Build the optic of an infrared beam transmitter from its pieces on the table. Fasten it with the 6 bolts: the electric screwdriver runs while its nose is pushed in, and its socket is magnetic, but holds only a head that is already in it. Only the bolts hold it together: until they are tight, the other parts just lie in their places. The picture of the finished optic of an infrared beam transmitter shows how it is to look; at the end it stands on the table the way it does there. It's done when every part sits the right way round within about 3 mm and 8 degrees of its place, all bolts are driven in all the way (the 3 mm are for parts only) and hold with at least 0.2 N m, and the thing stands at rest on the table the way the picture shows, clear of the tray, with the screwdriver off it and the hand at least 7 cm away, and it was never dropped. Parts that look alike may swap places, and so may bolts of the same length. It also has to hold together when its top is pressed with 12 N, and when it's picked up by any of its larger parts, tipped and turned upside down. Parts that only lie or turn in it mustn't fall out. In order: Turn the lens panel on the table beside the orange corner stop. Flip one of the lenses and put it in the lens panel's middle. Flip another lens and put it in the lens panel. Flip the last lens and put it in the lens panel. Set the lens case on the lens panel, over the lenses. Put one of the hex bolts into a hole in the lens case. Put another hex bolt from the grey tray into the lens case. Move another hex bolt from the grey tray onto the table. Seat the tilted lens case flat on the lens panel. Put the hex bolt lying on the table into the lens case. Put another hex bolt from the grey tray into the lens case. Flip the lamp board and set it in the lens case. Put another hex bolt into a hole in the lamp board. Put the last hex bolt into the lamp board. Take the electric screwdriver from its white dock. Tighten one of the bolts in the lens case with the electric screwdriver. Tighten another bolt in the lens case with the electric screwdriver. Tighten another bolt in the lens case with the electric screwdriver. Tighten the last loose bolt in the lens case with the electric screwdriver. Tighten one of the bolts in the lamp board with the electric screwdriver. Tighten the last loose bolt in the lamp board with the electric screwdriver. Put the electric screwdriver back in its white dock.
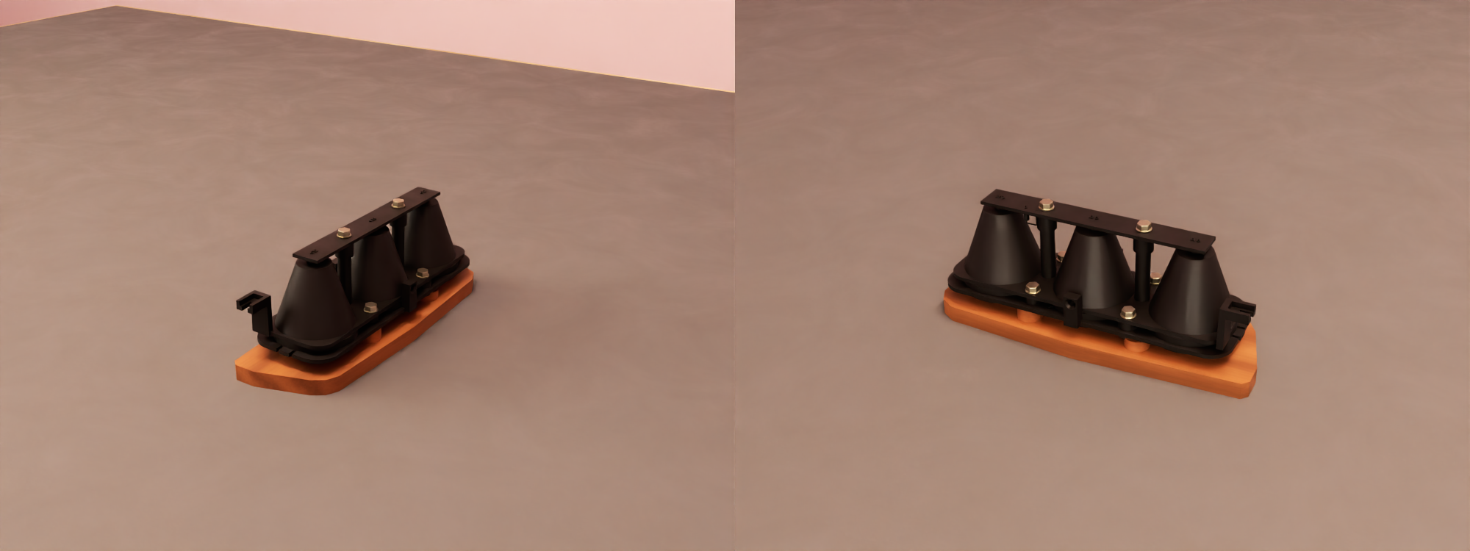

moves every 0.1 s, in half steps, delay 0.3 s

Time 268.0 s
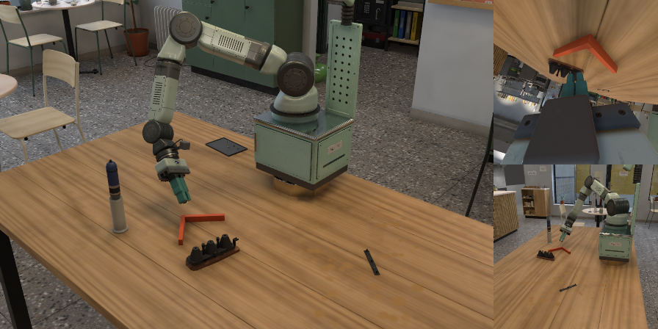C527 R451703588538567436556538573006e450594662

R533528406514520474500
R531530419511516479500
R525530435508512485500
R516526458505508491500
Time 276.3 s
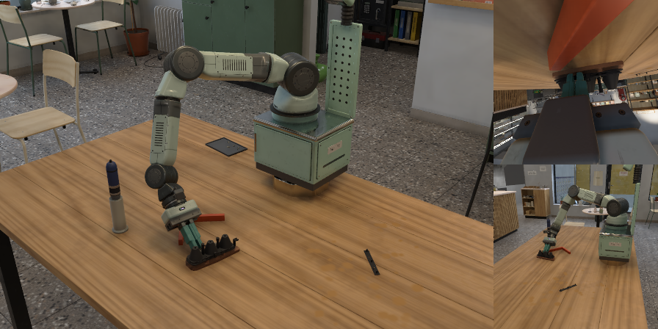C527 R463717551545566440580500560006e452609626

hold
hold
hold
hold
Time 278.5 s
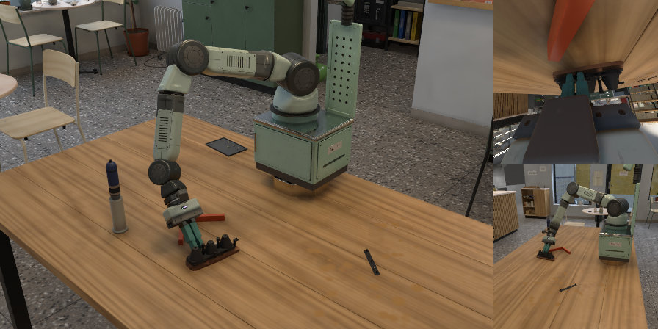C527 R463717551541574446580500560008e455604621

hold
hold
hold
hold
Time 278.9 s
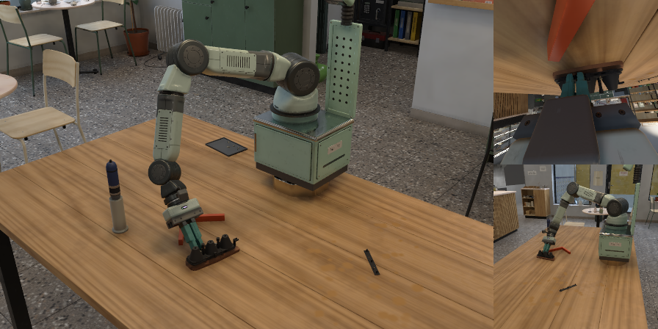C527 R463717551541574446580500560008e455604621

hold
hold
hold
hold
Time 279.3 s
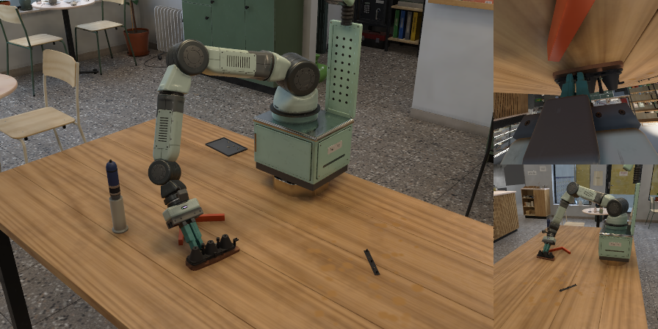C527 R463717551541574446580500560008e455604621

hold
hold
hold
hold
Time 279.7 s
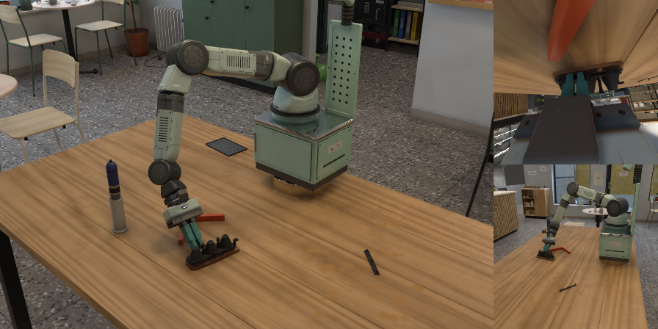C527 R463717551541574446580500560008e455604621

hold
hold
hold
hold
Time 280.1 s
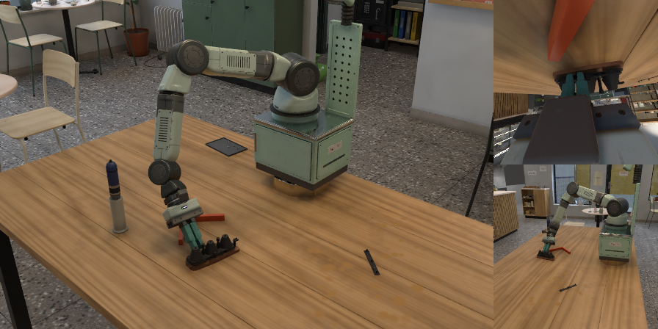C527 R463717551541574446580500560008e455604621

hold
hold
hold
hold
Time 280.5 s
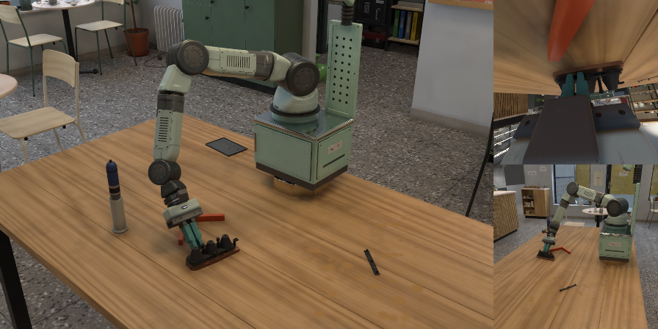C527 R463717551541574446580500560008e455604621

hold
hold
hold
hold
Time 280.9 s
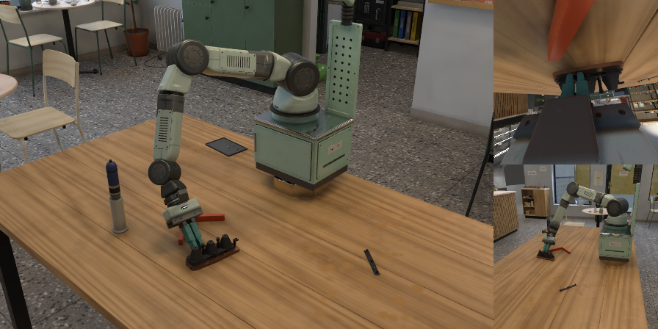C527 R463717551541574446580500560008e455604621

hold
hold
hold
hold
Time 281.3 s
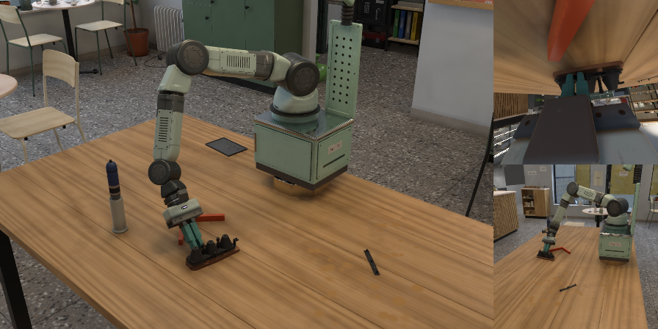C527 R463717551541574446580500560008e455604621

hold
hold
hold
hold
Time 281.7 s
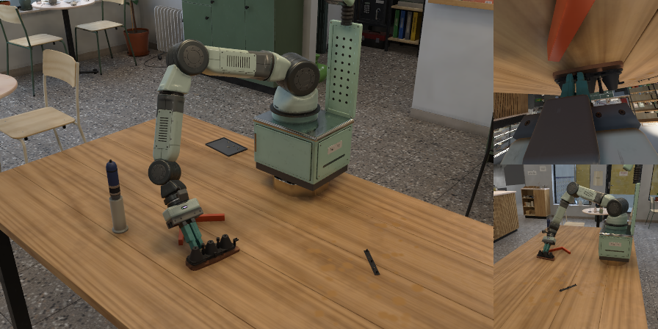C527 R463717551541574446580500560008e455604621

hold
hold
hold
hold
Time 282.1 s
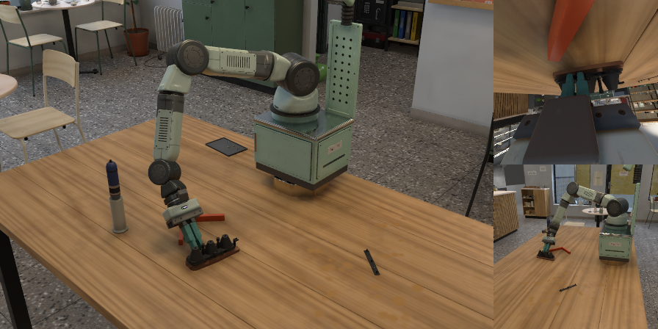C527 R463717551541574446580500560008e455604621

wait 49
R500498502
R497492504
R495484507
R493472509
R490454511
R488434513500498502500
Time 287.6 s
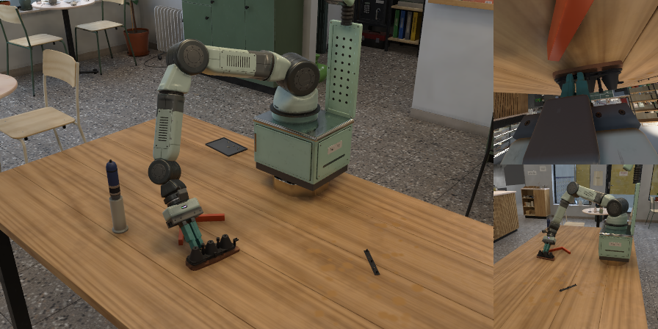C527 R462716551541574446580500560008e455603622

R487418518499496504500
R486404528497494506500
R482400540497490510500
R477404551496488512500
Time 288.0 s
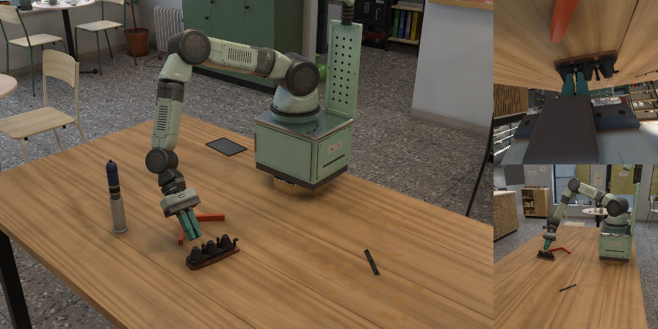C527 R461709553541574446580500560008e457595624

R472410561496484514500
R468418570496482516500
R465428578497480520500
R462434586497478522500
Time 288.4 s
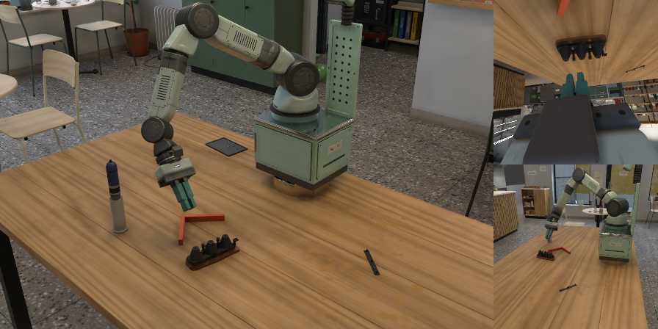C527 R457688561539575447576507565008e463578631

R464442590495476522500
R467448596495476522505
R470452601497474524500
R474458599497472524500
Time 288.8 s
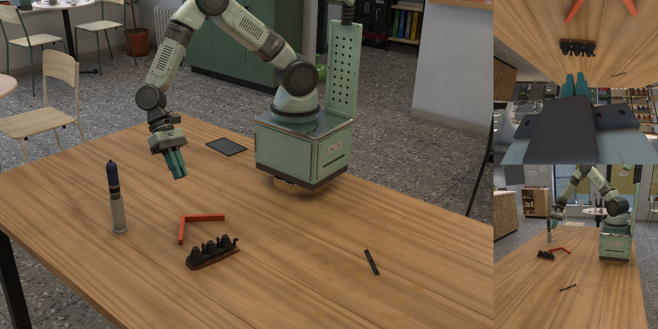C527 R450672577535579450565518574008e471565641

R476462606497470526500
R479468608497470526500
R485474609499470524500
R491480612499468526500e532478551
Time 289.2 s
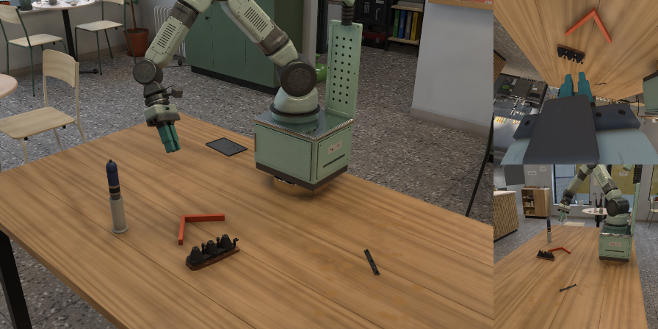C527 R444663594531582452549529582013e478556652

R495486608499468524500
R499490609501468524500
R506494608501466524500
R512498609501466524500
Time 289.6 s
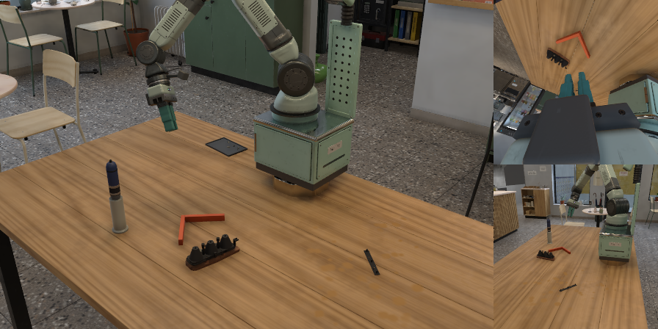C527 R441656620524587457520539590013e485551662

R517502611501464524500
R525508610503464525500
R532512607503464525500
R536516606503466523500
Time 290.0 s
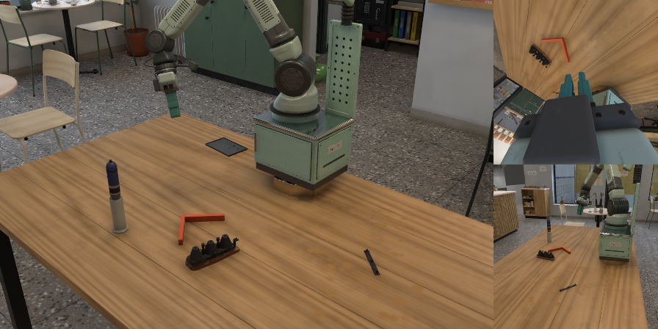C527 R441655639519590461495540591013e492547670

R541520602505466521500
R545528603505466521500
R546532595506466519500
R548536593506468519500
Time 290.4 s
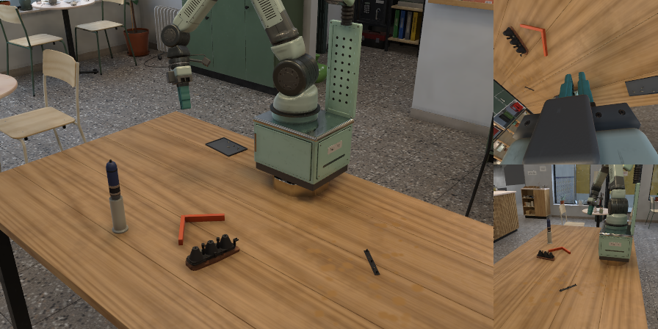C527 R447657664511593466463535586013e499545677

R552542592506468519500
R557548588506470517500e519512553
R558554582508470515500
R558560578508472515500
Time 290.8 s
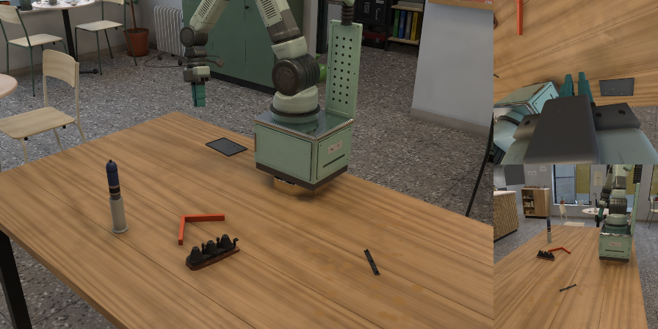C527 R457663685504596471439525575013e504545684

R557566572506472513500
R556572564507474511500
R553582560507478511500
R547588555507480511500
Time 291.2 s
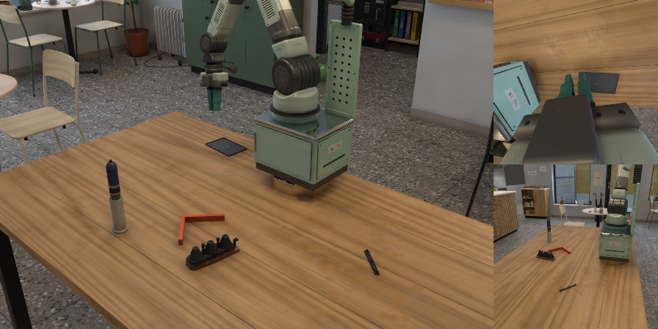C527 R469674702498597476422514561013e507548696

R538590546505484509500
R532588535505488507500
R525584526503492504500
R518574517504494503500
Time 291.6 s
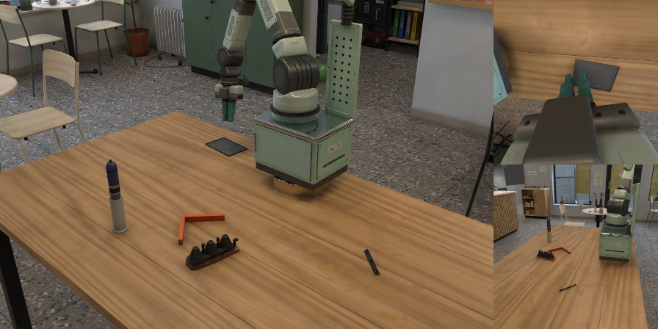C527 R480691715494597479412505547013e510558713

R511560510502496500500
R505544505502498500500
R503528504
R502516502
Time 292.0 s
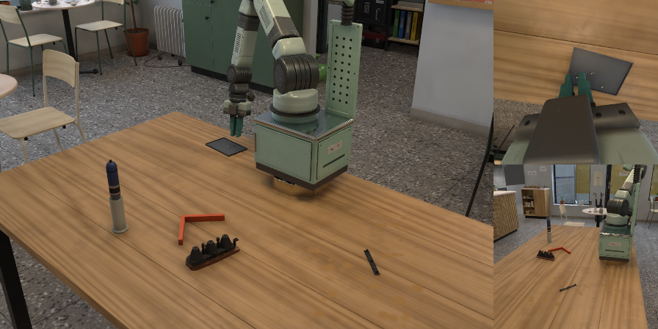C527 R485708720492598480409501541013e509572727

R500508502
hold
hold
hold
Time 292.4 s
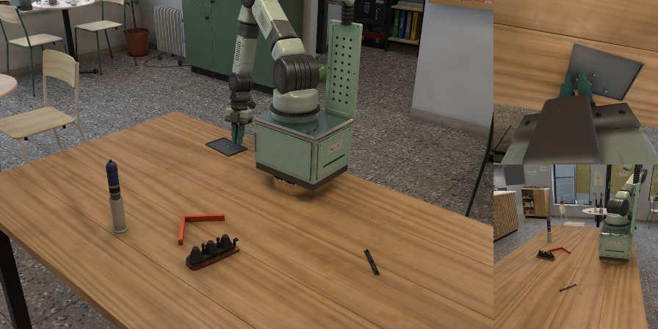C527 R486715721492598481408501540013e508578731

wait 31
R500502500492498503500
R500502500481494508500
R502506500466492512500
R502508500451488518500
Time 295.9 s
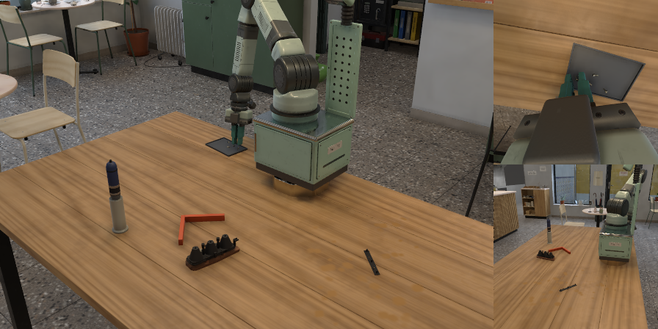C527 R486716721492598480408501540013e507578731

R502510502447488519500
R502510502449488519500
R500510500459490517500
R500510500474494511500
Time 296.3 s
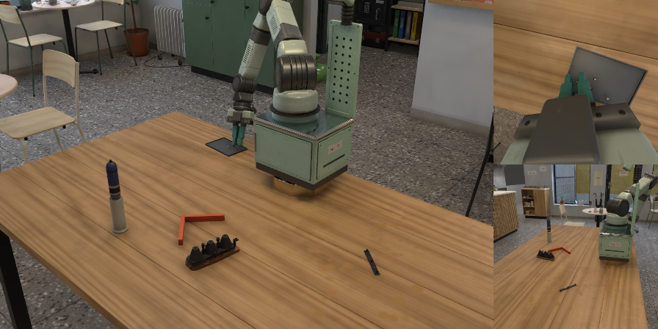C527 R486717721487590459406502535013e523587741

R500508500487498504500
R500506500496500501487
R500504500500500500500
hold
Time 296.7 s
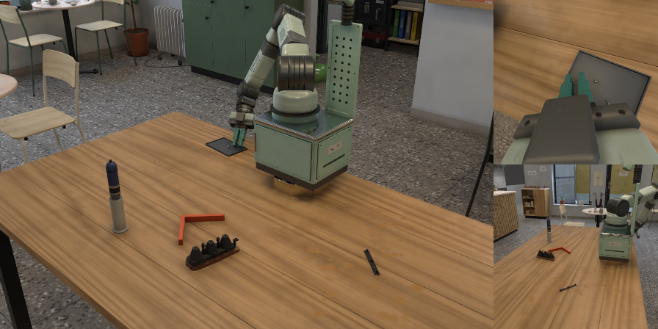C527 R486719722481572433404500527013e535605748

hold
hold
hold
hold
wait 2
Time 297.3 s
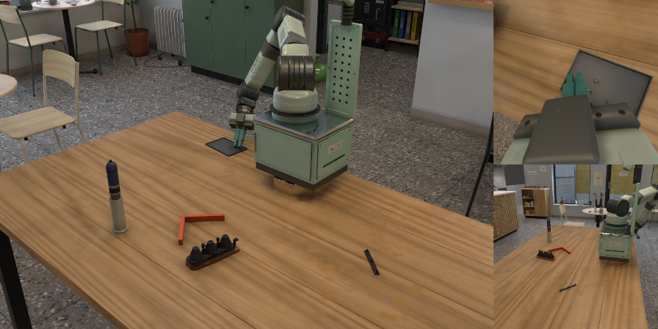C527 R486719722481572433404500527006e536606748

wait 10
R500500500
R500496500
R498490498
R489480490504500501500
R478470483510498499500
R460462468518496500500
R444458454524496501500
R431460442528494502500
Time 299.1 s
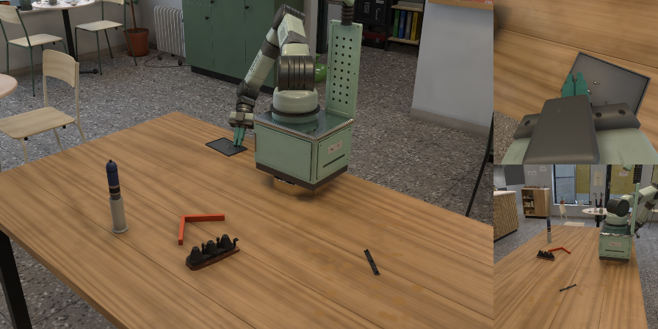C527 R485717721481572434404500528006e535604748

R420464433532494502500
R417470424534492503500
R418476420534492503500
R418480418530490502500
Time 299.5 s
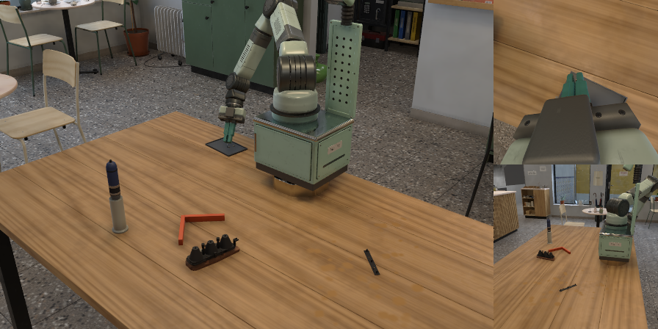C527 R475709712483582445403495524006e525590742

R419482414528490500500
R423486411526490500500
R427486409526488500500
R432488406522486499500
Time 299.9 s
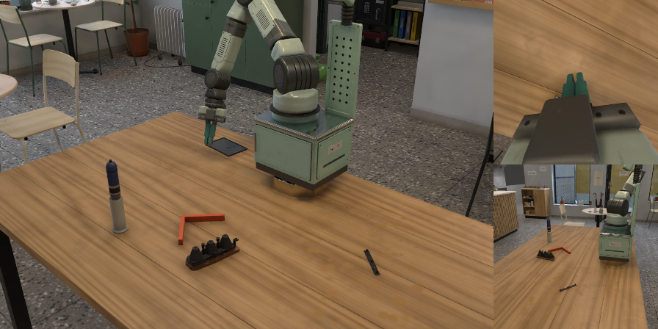C527 R458704697484592465402489516006e501576727

R436488403520486499500
R441492399520486499500
R447492396518486500500
R454492393514486500500
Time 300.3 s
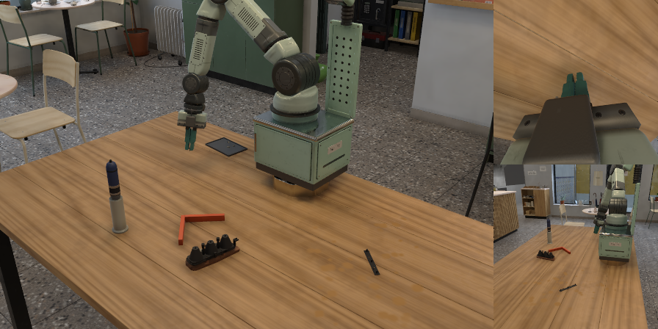C527 R443701678487597481401488506006e478568698

R460494392512484500500e485502359
R467496389512484500500
R475498384512484502500
R485498385512484502500
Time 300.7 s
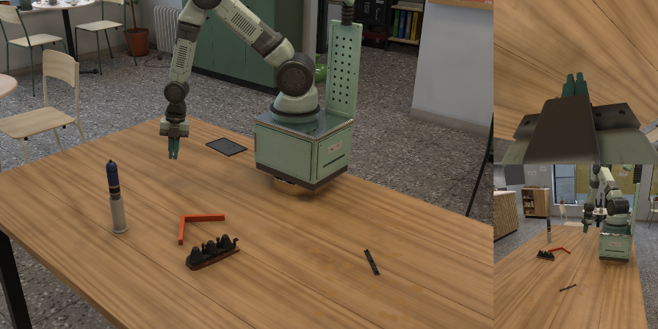C527 R432700657489599492401488495006e468566667

R491498386512484502500
R499500385510484503500
R510502384512484504500
R518504383513484506500
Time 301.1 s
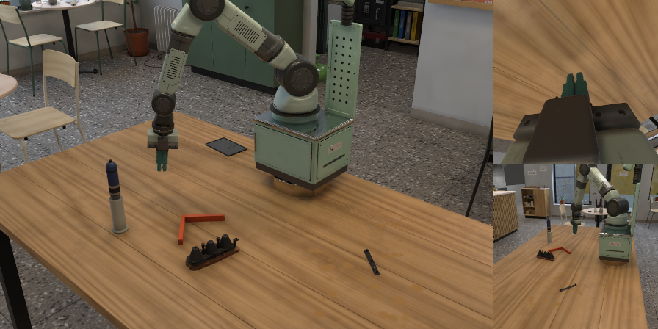C527 R426699634489599499402489483006e469567639

R524506384513484506500
R533508387515484508500
R538508394517486508500
R547510393519486509500
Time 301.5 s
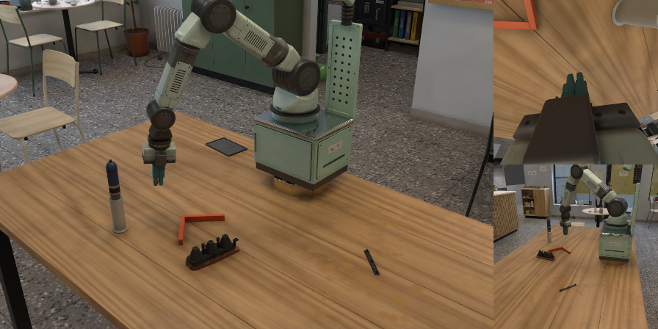C527 R427699613487599505405489472006e476571617

R550512396521486509500
R556510399523488511500
R562510399527488512500
R563512406529490512500
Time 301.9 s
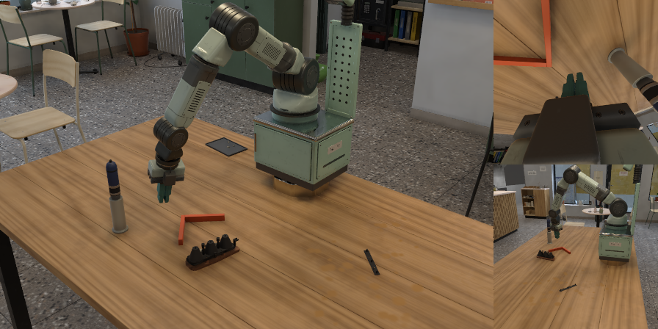C527 R435701588480597516409488460006e491578595

R568518402532490514500e596586434
R569520408534490515500
R570524415535490513500
R569528423537492513500
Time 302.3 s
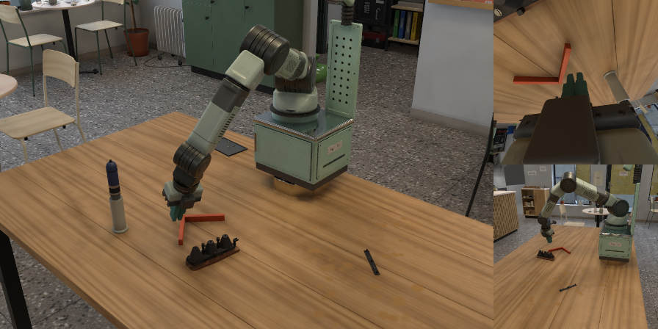C527 R447703567471590531414489450006e511590579

R561532436535494513500
R549534450529496510500
R546548460518496504500
R492504513496500497500
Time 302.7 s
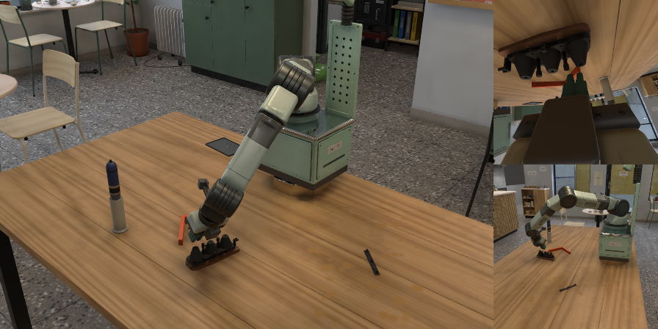C527 R461707549460577550418495443006e525611569

hold
hold
R498502502
hold
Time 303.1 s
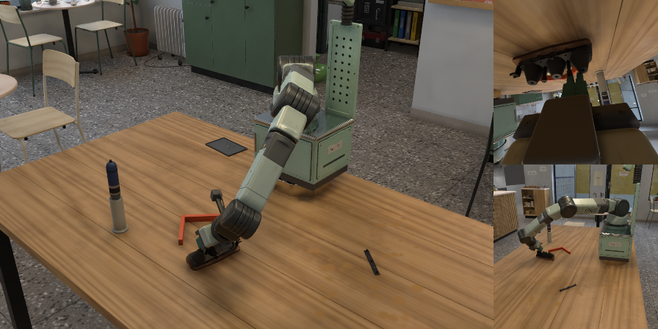C527 R465706544454567558420496440006e527621568

hold
hold
hold
hold
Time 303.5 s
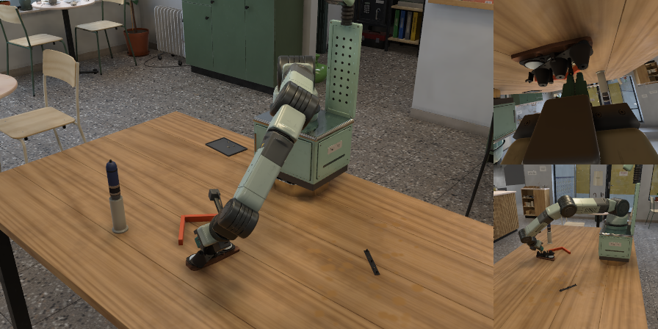C527 R465706545455568558419497441006e527620568

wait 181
R500496500
R500488500
R500480500
R500474500
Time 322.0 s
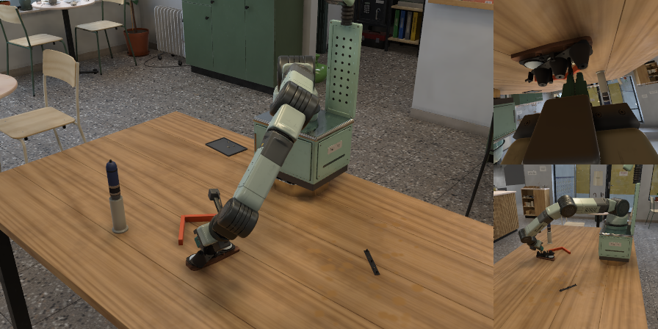C527 R465706545455568558419497441006e527620568

R499470494498500500500
R498468484494500501500
R497476465484500500500
R494484443473498502500
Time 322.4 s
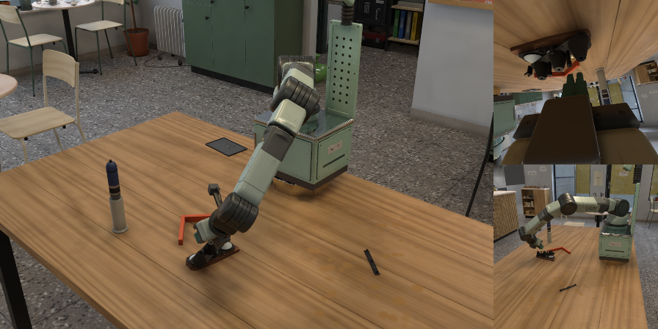C527 R465702545455568558419497441006e527617568

R492498422459500505500
R498508411445504507500
R504514412432512507500
R515520419424520508500
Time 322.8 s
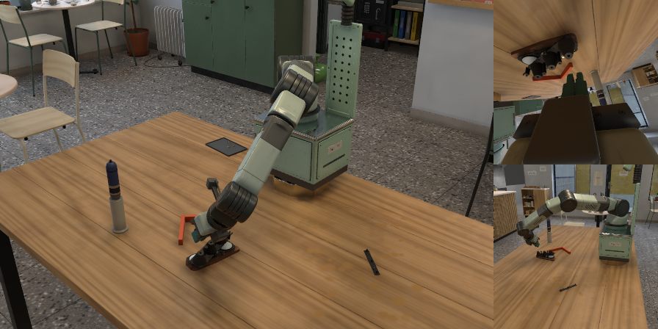C527 R464698536454575548420488441006e527613569

R524522441425528506500
R533522462425532504500
R541522481423538500500
R547522498426542496500
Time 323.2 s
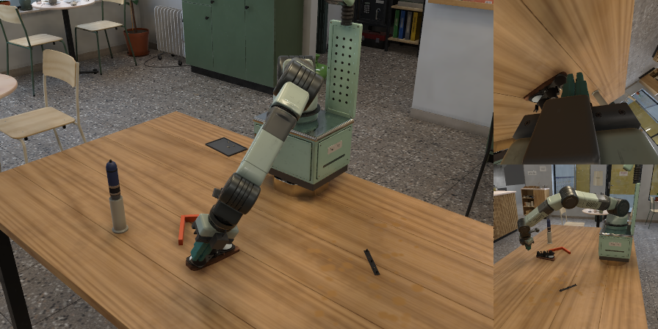C527 R465701519452587514416460463006e529608569

R549524513429544490500
R550526521431544487500
R552530531434546481500
R554532535438544480500
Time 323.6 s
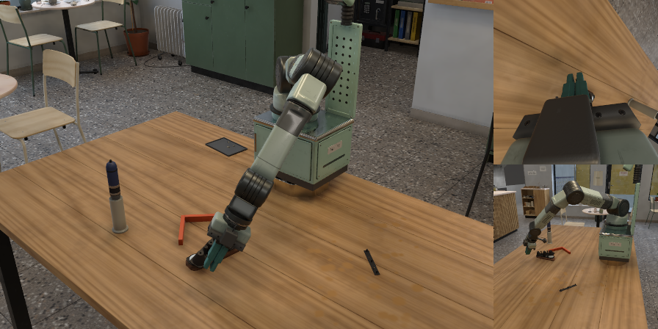C527 R473706516451585481413453512006e540600571

R548536537446538479500e470490500
R538536531456528482500
R527532522468520486500
R518530515481512491500
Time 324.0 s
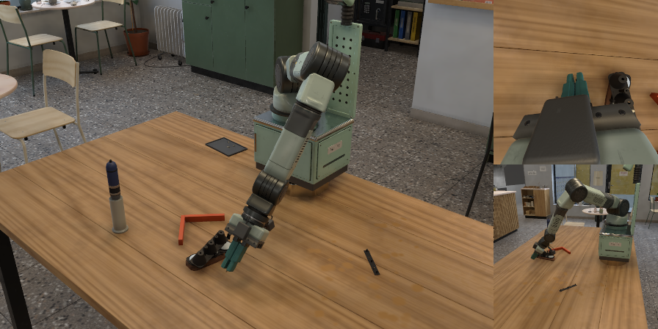C527 R484712522452577458420480556006e546597573

R509522507491506495500
R504516503
R500508500
R500506500
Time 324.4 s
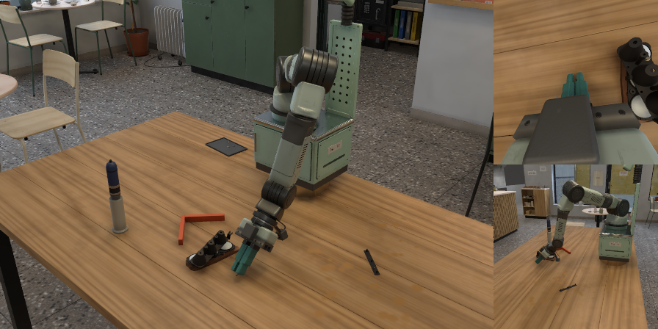C527 R489719527452572450427499569006e539598572

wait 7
R500502500502500500514
R500502500502500500507
hold
hold
